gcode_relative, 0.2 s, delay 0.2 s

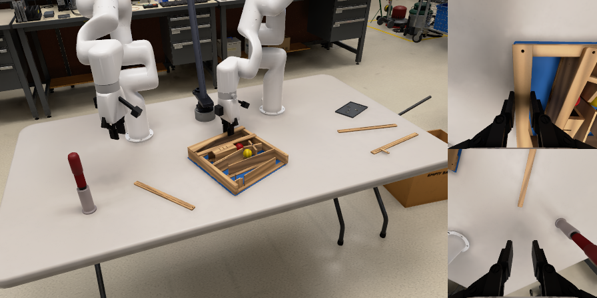R 403 -420 230, 0 -1 -100, 77 -63 0, 31. L 272 25 72, 0 0 -100, 96 30 0, 23. Camera 1566 -414 833, -81 26 -53, 33 94 -4

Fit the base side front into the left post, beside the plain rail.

T2 G91 G1 X0.7 Y0.2 Z0.5 A-0.3 B0.2 C-0.1 S35.2
